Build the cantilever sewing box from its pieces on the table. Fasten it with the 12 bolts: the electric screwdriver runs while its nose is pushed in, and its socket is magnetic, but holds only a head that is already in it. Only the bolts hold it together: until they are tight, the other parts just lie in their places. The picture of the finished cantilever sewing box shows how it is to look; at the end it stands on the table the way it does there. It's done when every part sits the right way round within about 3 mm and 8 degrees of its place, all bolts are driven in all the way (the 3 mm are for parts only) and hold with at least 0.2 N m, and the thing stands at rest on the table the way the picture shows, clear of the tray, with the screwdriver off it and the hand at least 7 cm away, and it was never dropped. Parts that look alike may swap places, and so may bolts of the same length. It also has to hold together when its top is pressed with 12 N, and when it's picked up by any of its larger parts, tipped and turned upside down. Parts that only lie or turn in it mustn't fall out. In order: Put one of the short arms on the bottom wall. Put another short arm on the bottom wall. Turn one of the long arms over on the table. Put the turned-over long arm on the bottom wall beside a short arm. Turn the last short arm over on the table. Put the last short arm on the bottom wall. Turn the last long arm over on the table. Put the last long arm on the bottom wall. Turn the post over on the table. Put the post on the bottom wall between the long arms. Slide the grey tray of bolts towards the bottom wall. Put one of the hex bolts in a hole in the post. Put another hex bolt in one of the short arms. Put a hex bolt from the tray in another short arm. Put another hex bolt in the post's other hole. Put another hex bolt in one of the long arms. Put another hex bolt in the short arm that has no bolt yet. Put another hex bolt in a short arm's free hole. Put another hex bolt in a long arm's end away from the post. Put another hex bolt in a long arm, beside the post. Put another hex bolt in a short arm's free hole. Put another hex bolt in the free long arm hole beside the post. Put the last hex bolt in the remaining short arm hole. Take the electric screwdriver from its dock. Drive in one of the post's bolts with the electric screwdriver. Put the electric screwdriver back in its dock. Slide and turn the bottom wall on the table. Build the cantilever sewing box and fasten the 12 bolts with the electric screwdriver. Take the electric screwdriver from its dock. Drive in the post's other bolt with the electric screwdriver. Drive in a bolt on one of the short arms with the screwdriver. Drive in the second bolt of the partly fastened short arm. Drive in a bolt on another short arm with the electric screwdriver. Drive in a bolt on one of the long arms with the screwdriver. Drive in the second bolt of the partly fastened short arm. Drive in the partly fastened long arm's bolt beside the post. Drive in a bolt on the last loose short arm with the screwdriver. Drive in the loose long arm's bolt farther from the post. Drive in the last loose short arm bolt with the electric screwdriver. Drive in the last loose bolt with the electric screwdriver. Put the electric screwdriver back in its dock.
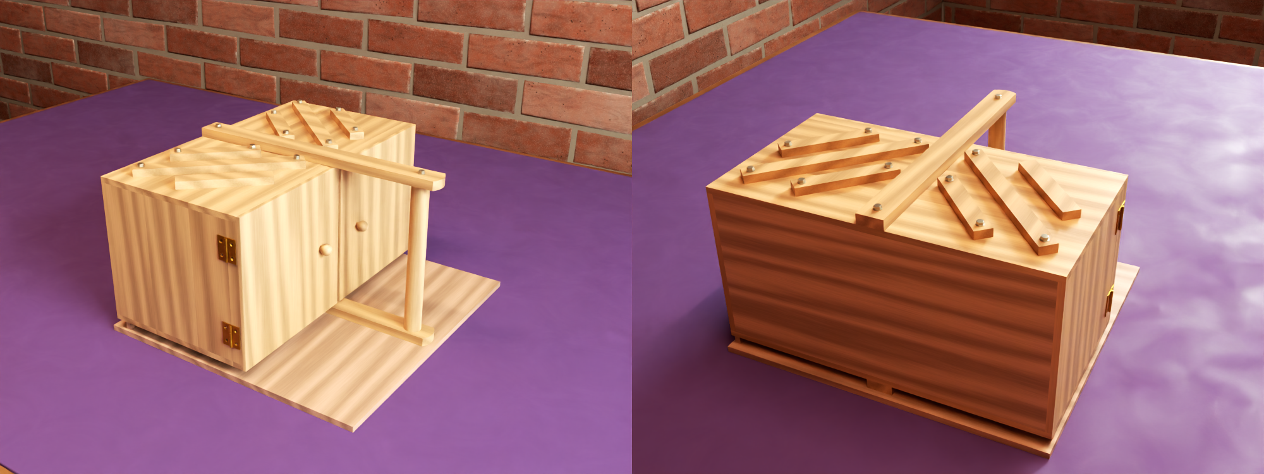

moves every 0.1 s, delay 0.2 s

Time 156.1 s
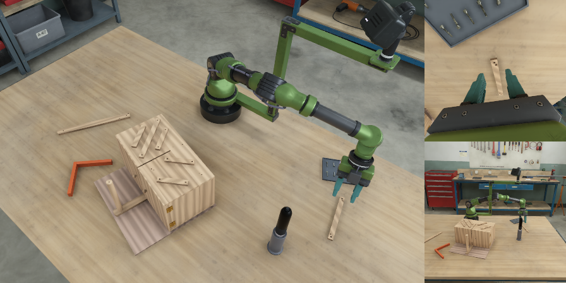C549 R601737397487595473590500456044e539664443

hold
hold
hold
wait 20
R500501500497500501500
R501502501494500503483e502502500
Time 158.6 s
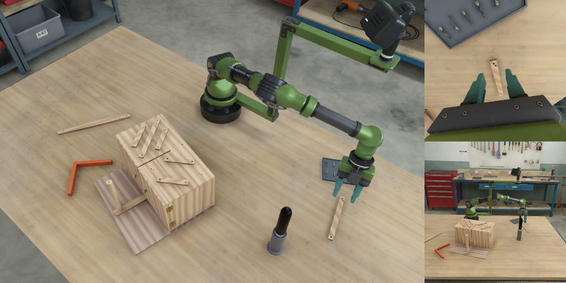C549 R601737397487595473590500456044e539664443

R501502502490500505500e503507498
R500504502488500506500e503512497
R501505502487500506500e504517496
R501507502488500506500e504521495
R501508501491500504500e504519496
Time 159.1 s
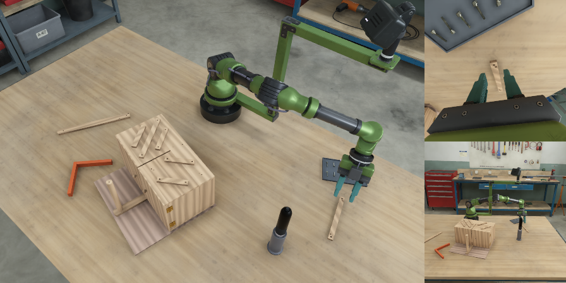C549 R601739398480589458590500456030e540667442

R501508500495500502500e502514497
R501508500498500501500
R500507500
R500505500
R500503500e500505499
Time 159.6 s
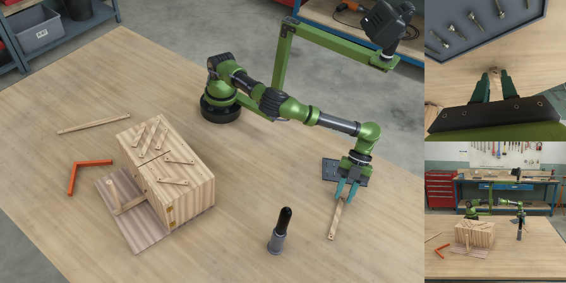C549 R602743398475582449590500456027e542675441

hold
hold
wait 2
R500500500500500500497
R500500500500500500496
R500500500500500500508
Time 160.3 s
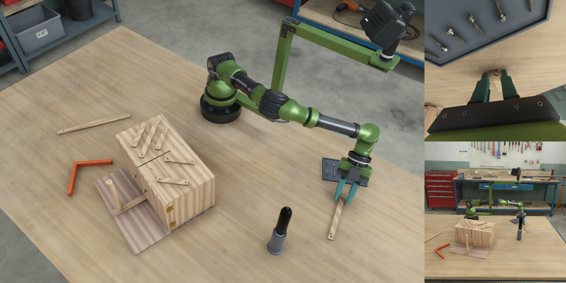C549 R602744398475582449590500456027e542677440

R500500500500500500497
hold
hold
hold
R500500500500500500497
hold
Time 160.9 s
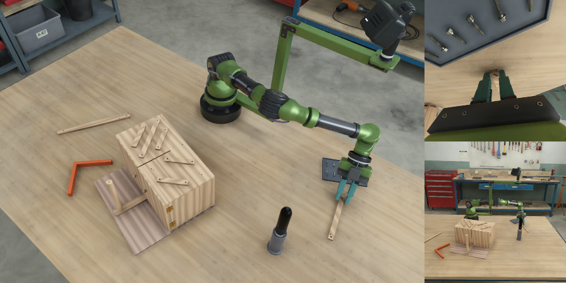C549 R602744398475582449590500456020e542677440

R500500500500500500497
hold
R500500500500500500497
hold
hold
R500500500500500500496
R500500500500500500508
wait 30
R500498500
R500494500
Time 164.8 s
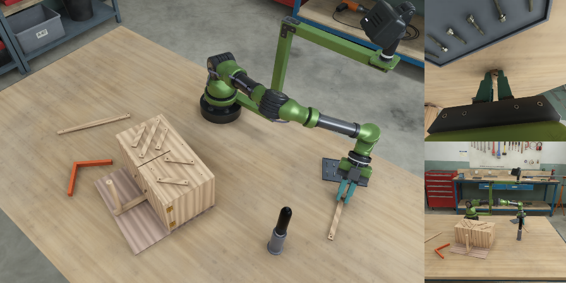C549 R602744398475582449590500456015e542677440

R499487500500499500500
R497479499500496500500
R495470499500492500500
R493464499500486500500e474475496
R489460497500480500500
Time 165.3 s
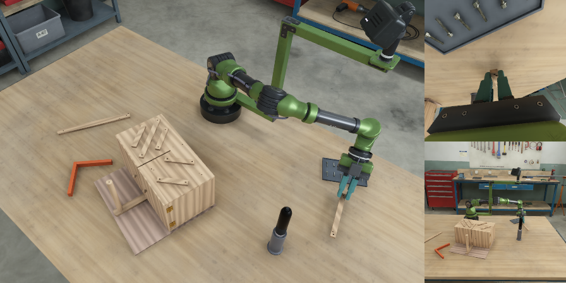C549 R600735398478582447593500462015e538670440

R485459496500476500500
R479462498500474500500e448476497
R474467499501473501500
R470472500504474501500
R469477501507475502500
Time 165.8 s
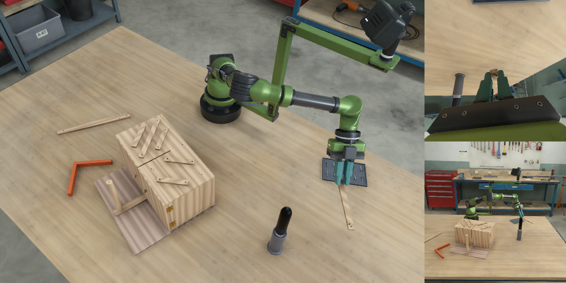C549 R591714397504582443600500506015e512656438

R469480503511477503500e454499504
R470483506515479505500
R469486507517480508500
R469488508518481510500
R468491509518482511500e495494505
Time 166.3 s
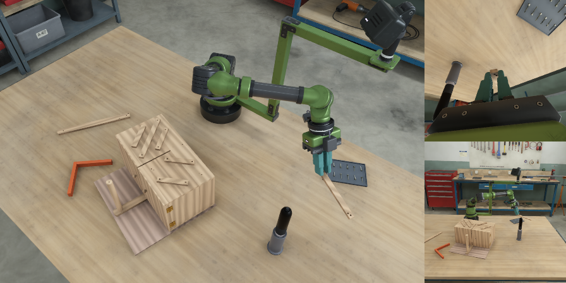C549 R574703399517593467588500548015e490653441

R467493510517481513500
R466494511516481514500
R466494511515481515500
R466496511513482516500e512486507
R465497511513483518500
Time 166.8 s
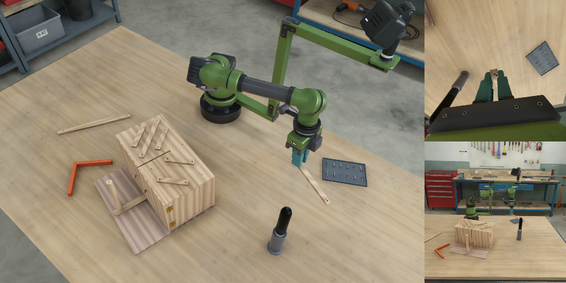C549 R558699404503600498569500573015e489649443

R464499512513485520500
R464499513512488522500
R463499515512492523500
R464500516512496525500e522490507
R465502517512498526500
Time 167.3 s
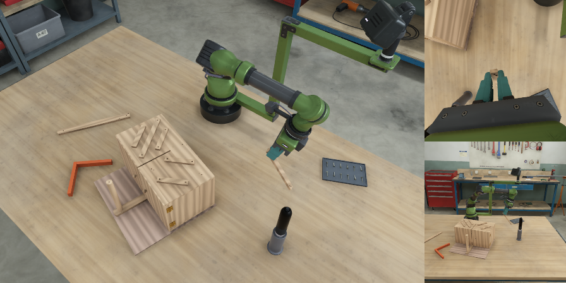C549 R539698411466592518546500589015e497641449

R468504517513499526500
R471506515512500526500e537496506
R475508514512500526500e543500505
R478510513512500526500
R482513511511500525500
